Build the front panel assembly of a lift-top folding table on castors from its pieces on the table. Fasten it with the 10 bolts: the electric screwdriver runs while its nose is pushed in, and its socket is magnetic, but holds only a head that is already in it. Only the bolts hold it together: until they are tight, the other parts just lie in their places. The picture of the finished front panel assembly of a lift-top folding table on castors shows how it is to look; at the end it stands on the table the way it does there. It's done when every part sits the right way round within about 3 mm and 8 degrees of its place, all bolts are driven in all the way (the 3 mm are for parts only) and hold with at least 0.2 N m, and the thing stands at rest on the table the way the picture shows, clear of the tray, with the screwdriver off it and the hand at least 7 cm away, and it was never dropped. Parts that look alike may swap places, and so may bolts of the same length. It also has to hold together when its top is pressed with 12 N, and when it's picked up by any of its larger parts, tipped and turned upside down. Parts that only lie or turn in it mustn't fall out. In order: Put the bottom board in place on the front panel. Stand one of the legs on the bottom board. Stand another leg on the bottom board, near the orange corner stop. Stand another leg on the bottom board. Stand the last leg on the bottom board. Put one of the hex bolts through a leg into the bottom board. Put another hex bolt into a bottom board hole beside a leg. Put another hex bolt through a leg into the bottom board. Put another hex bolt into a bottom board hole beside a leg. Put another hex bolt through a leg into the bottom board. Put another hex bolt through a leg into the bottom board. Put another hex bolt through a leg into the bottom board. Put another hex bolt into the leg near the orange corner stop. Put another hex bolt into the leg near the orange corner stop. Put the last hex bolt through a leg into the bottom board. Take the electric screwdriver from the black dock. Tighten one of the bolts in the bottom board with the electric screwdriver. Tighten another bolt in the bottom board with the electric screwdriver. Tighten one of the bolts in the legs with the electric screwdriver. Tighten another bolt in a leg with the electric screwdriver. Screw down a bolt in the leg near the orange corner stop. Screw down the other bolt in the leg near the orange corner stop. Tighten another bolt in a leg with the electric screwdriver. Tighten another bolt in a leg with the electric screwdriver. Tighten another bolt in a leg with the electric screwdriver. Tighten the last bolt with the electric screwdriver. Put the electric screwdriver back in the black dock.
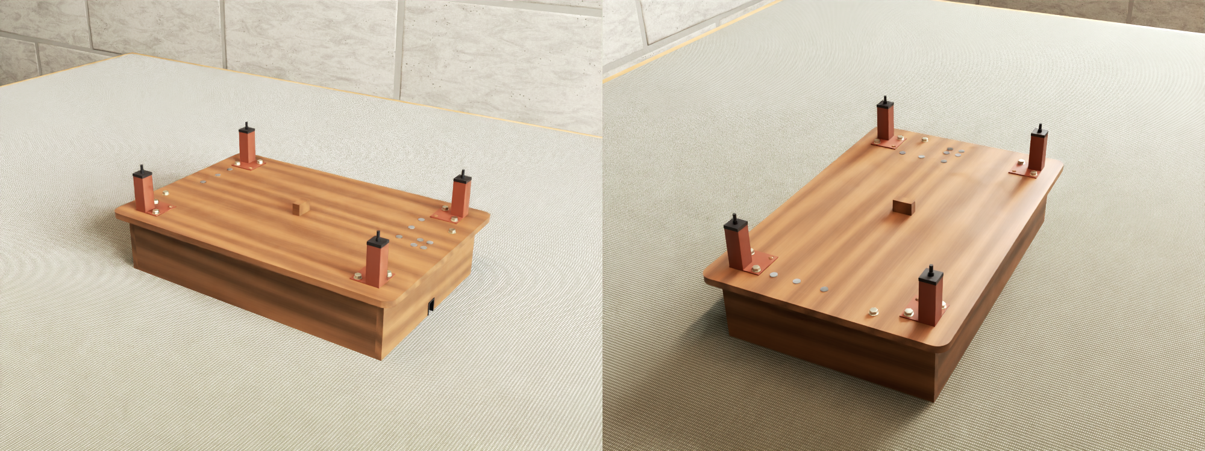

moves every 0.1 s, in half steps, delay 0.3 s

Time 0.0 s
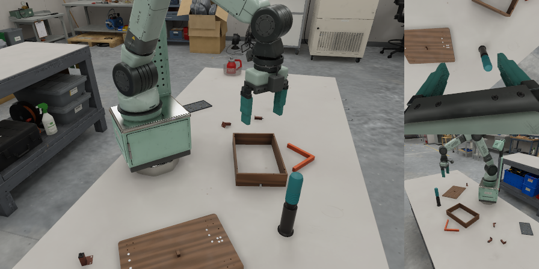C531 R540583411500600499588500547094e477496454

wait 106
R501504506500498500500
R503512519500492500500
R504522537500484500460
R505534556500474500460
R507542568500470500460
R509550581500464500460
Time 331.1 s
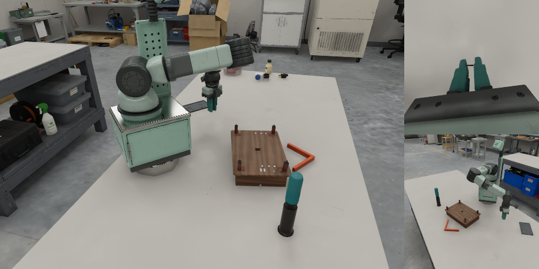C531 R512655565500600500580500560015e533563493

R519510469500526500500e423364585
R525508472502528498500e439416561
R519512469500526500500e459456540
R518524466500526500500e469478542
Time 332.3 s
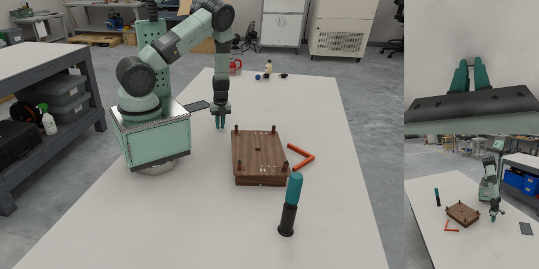C531 R520670547499600500599500517015e513535521

hold
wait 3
R500500500500502500514
R500500500500502500505
hold
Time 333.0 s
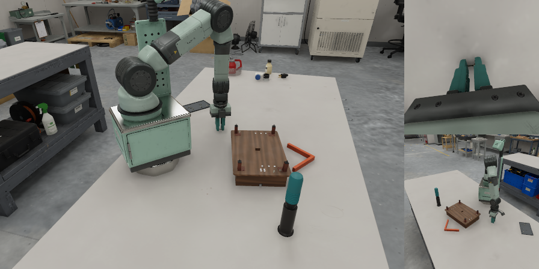C531 R520672547499600500599500517015e513536522

hold
hold
hold
R500494500500498500500
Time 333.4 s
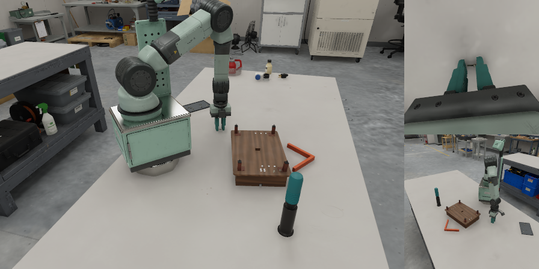C531 R520672547499600500599500516020e513536522

R500480500506492501500
R498472502516480503500e506476462
R496482501529464511500e538496419
R494494501538450516500e573530364
R496498499540448519500e585566325
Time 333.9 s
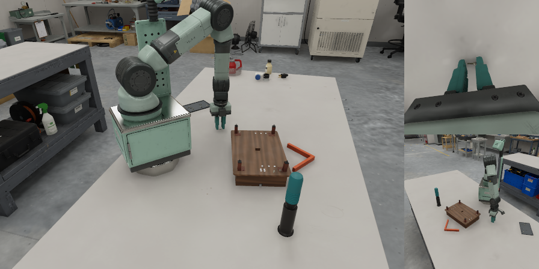C531 R520669547499600504598500521020e513534520

R498496502537452522500e572596319
R500494502536452526500
R501494504537444532500
R504494503536438540500
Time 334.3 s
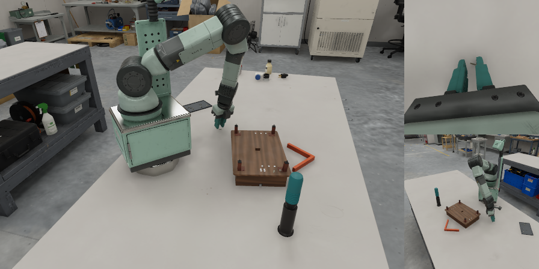C531 R519667547482595526584501554020e525539494

R504496501531438546500
R502500500525440547500
R500504502517444545500
R500508502511450542500
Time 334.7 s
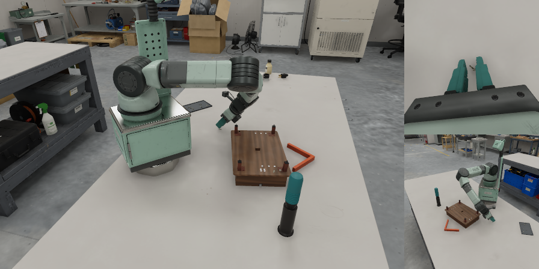C531 R520665547440573532548501588020e533579463

R500510502506456535500
R500510500501466529500
R500508500499476520500
R498508500498484512500
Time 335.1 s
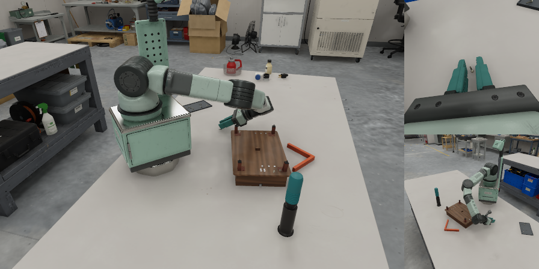C531 R521666547412547511512499599020e532598482

R498504500499490506500
R500502500e496498524
R500502502500498502500
hold
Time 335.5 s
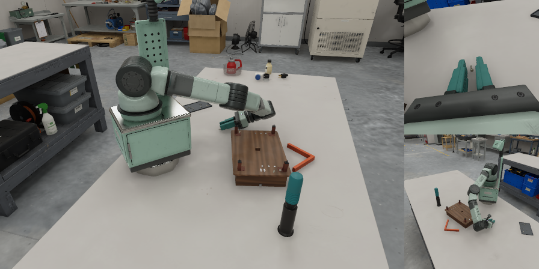C531 R521667547407537500499500600020e529605494

R500500500500498500500
hold
hold
hold
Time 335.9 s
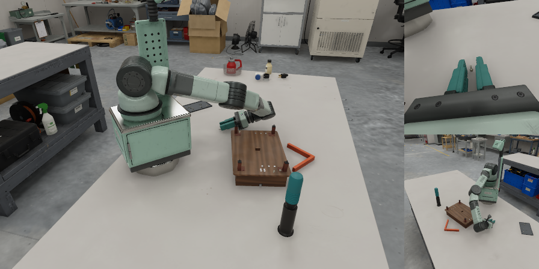C531 R521668547407536498498500600020e529604496

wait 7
R498502500500498500500
R494504497500492500500e497494520
R493504495500488500500
R497504495500492500500
R498506498500496500500e498498514
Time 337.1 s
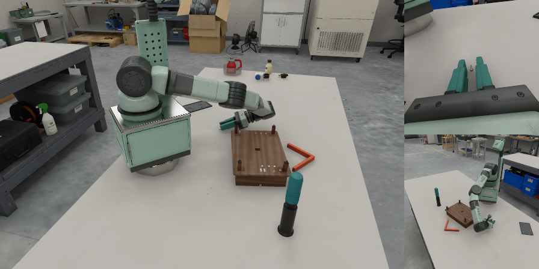C531 R520668547407536497496500600020e529604498

hold
R500500500
hold
hold
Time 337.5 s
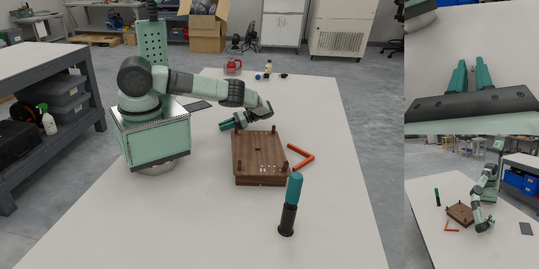C531 R520669546407536492491500600020e528603501

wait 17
R500500500500500500480
hold
hold
hold
hold
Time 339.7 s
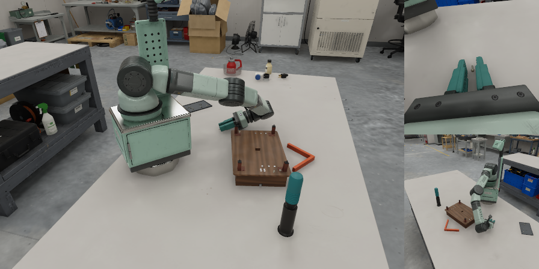C531 R520669546407536492491500600015e528603501

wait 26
R500494500
R500476500
R502456498501504494500e521458461
R510442491501514484500
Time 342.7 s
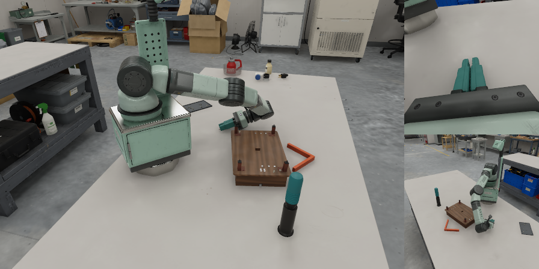C531 R520668546407536492491500600006e529602501

R517444484501524472500
R522462477499534459500
R529478472496538453500
R533484469490542450500
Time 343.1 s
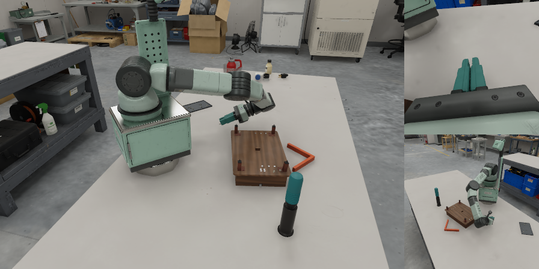C531 R521657545412548500500500600006e534587487

R533484469486542451500e482388426
R536482465482542450500
R539480462478544450500
R539480460473544453500
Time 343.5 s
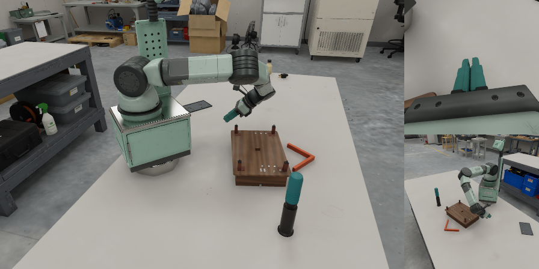C531 R528653538438576519531502595006e533563468

R537480457469544456500
R536478453462546457500
R534476453460544461500
R532476455461542467500
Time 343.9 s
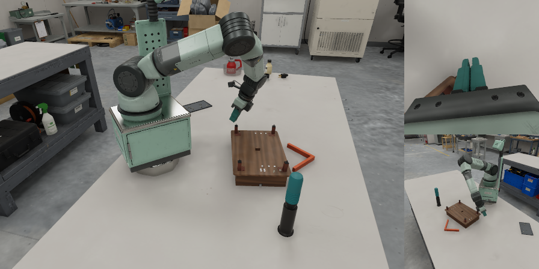C531 R536649530475596515561503579006e524535470

R527488458464536474500e462462587
R520514467473526481500
R514532476482516489500
R508534487491508494500
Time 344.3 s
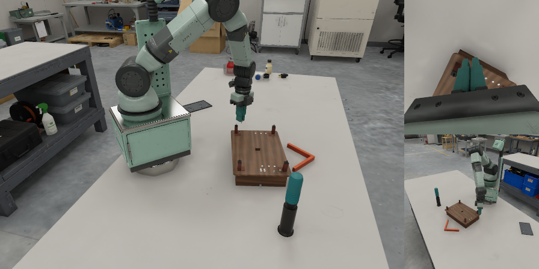C531 R542645520501600491583504555006e513519490

R503526494
R500514498
R500506498
R500504498
